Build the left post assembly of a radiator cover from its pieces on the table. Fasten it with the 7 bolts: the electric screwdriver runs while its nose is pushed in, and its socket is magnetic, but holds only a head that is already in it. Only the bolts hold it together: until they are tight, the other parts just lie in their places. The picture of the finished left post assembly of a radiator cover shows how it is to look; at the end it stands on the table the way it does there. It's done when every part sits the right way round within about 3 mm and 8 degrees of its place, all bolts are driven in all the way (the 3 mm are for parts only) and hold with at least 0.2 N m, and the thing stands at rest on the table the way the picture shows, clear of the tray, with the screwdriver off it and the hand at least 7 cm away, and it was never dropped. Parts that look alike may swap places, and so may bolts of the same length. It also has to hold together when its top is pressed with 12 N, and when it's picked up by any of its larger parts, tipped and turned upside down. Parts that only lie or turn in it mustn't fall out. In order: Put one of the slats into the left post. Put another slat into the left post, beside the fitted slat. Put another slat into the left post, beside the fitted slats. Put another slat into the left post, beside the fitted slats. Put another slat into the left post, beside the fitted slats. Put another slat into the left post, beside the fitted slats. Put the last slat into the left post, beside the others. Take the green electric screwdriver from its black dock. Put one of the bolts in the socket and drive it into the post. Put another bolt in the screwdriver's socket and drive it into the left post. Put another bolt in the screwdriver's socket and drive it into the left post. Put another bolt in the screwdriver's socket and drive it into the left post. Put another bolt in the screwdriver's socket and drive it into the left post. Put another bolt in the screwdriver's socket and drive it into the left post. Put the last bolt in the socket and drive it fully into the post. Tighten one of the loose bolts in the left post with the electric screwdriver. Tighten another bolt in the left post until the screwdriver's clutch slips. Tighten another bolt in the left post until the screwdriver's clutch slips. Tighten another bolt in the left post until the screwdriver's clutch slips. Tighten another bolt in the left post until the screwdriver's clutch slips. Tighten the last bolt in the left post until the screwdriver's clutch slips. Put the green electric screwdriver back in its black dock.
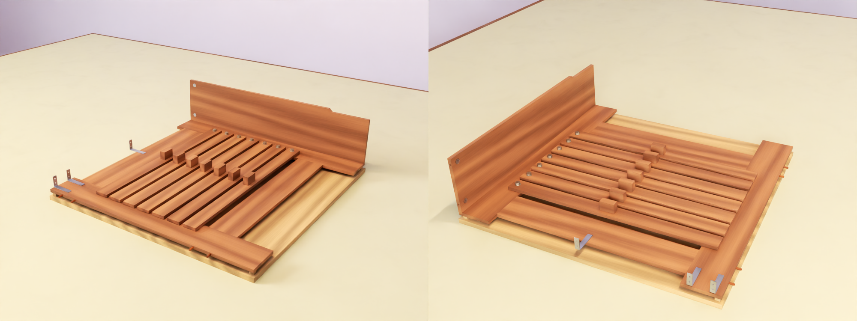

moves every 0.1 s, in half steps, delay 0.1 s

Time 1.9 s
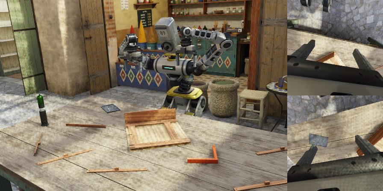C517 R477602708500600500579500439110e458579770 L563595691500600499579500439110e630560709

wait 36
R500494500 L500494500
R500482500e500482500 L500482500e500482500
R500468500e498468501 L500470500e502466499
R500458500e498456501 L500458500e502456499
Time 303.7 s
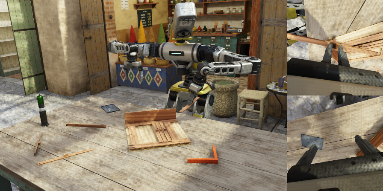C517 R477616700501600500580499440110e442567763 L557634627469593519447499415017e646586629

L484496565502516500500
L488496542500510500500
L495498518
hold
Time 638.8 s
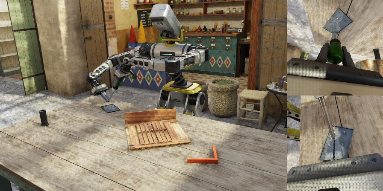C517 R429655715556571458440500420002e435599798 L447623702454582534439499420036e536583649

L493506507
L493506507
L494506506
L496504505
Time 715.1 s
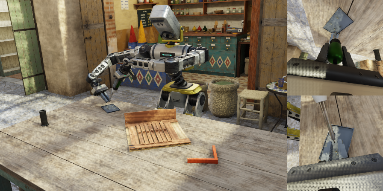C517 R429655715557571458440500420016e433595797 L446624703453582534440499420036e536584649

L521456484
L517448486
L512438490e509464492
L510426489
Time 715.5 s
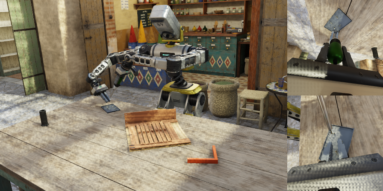C517 R429655715557571458440500420016e433595797 L450616700453582534440499420036e538580647

R505492492 L520426475498500497500
R515480479 L543450448493500490500
R527476461500500500503 L564474425489500486500e546470468
R539478442 L574490416486500483500
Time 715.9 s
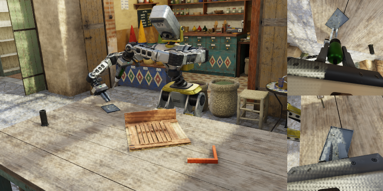C517 R430653713557571458440500420016e433595797 L455602694457584532440499420036e542572644

R546482427500500500493 L576498415486500483500
R549482418e490516452 L573500415488500482500
R551484417500500500493 L572500413486500483500
R551484417 L571496414486500483500
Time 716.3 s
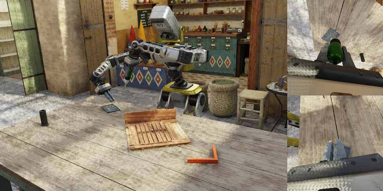C517 R440649698557571458440500420012e431599789 L471601675468592523440499420036e554568637

R551484417 L570496417486500483500
R549484414 L572498420486500483500e550486485
R549484414 L575504421485500481500
R551482417 L573504417487500480500
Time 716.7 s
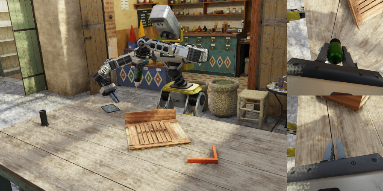C517 R452645677557571458440501420010e430605769 L489601655482598512440499420036e568565631

R550482415498502501497 L569504415488500482500
R551482413 L569508415486500483500e544492491
R551482413 L560526428487500484500
R547482415 L541558452491500489500
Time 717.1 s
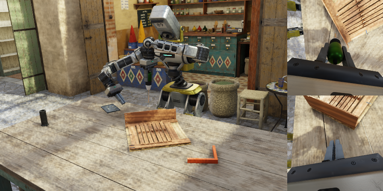C517 R462642660557571458440500420004e432606756 L503602639495600503440499420036e575565630

R543486422500500500495 L523580476
R538488430 L511576491
R534492442 L504562500
R528498455 L501546502e502516499
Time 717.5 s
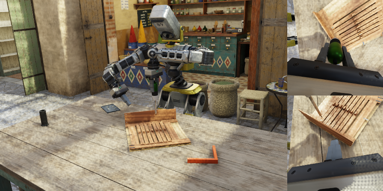C517 R472638643557571458440501420000e437605738 L509617632499600499440499420036e581571628

R520508468e518498469 L498528501
R512518478 L498510501
R507524486
R503528493
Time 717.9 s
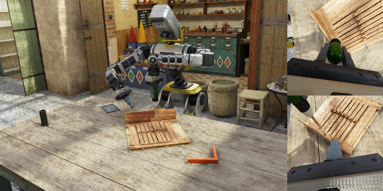C517 R477641634557571458440500420000e442606729 L509624632499600499440499420036e581573627

R499520498
R502514499
R503508501
hold
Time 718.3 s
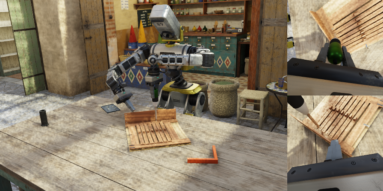C517 R477645634557571458440500420000e443607729 L509624632499600499440499420036e581573627

hold
hold
hold
hold
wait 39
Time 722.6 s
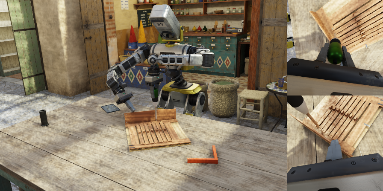C517 R477645634556571458440500420000e443607729 L509624632499600499440499420036e581573627

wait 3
L501502502
L504506502
hold
L501502502
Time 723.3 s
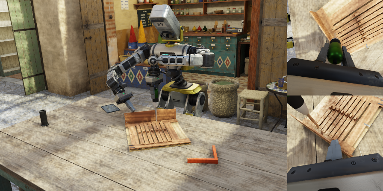C517 R477645634556571458440500420000e443607729 L509625632499600499440499420036e582574627

L498502501
L500502500
L500502500
hold
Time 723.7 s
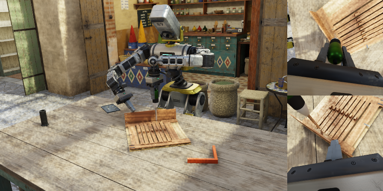C517 R477645634556571458440500420000e443607729 L509626632499600499440499420036e582574627

L500502500
L503502501
L501502502
L499502503
hold
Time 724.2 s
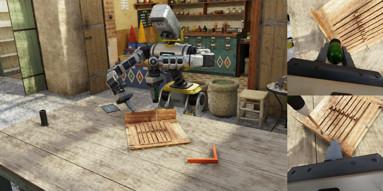C517 R477645634556571458440500420000e443607729 L509626632499600499440498420036e582574627

L497502502
L497502499
hold
L501502497
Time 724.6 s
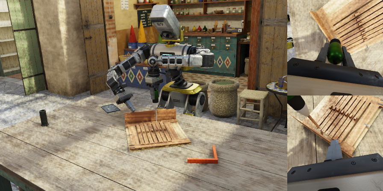C517 R477645634556571458440500420000e443607729 L509626632500600499440499420036e581574627

L501502497500500500500
L502502496
L503502498
L504502502
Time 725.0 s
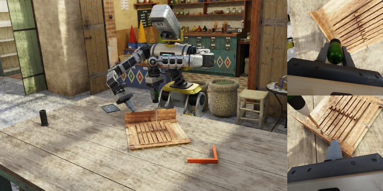C517 R477645634556571458440500420000e443607729 L509626632500600499440499420036e581574627

L502502503
L498504501
hold
L500506500
